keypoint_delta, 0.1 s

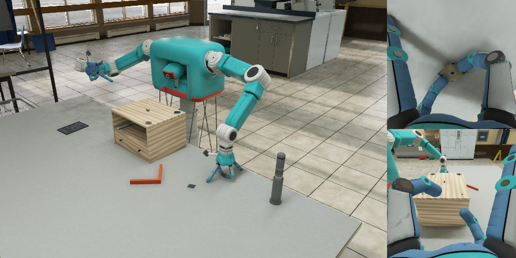R -502 492 1759, 71 0 -70, -49 71 -51, 40, tips 0 -27 111, 90 0 114, 0 27 111, -96 0 109. L 138 828 1254, 0 100 -1, -52 0 85, 23, tips 0 19 110, 90 0 114, 0 -17 110, -92 0 112. Base. Camera 1588, 0 43 90, 100 0 0

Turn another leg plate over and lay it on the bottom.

R500500499498503498502497503t500500500i504500496m500500500r500500500 L500502500509500488493500514t500497499i496500503m500503498r504500503 B500500500
